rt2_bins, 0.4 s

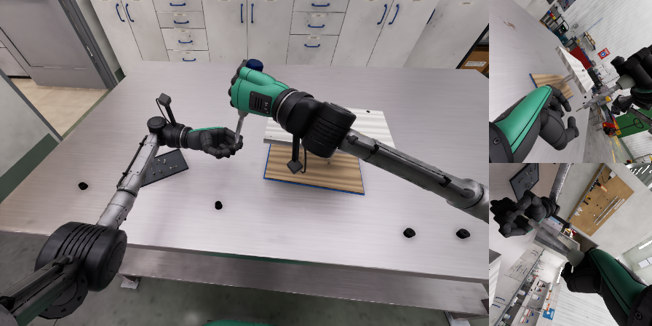R 582 51 270, 99 14 -8, -13 99 8, 0, tips 35 64 102, 20 38 67, 6 36 67, -9 33 63, -22 31 60. L 514 80 117, -69 -72 -3, -72 68 14, 3, tips 18 -34 106, 18 -61 108, 7 -43 73, -10 -41 64, -22 -40 58. Base. Head 6 39. Camera 159 9 490, 65 9 -75, 11 -99 -2

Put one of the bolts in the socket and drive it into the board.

0 138 101 167 116 149 86 255 128 128 128 128 128 128 128 128 128 129 128 128 128 128 128 136 138 127 129 126 127 245 128 128 128 128 128 128 127 128 129 128 128 129 129 128 129 128 128 128 128 128
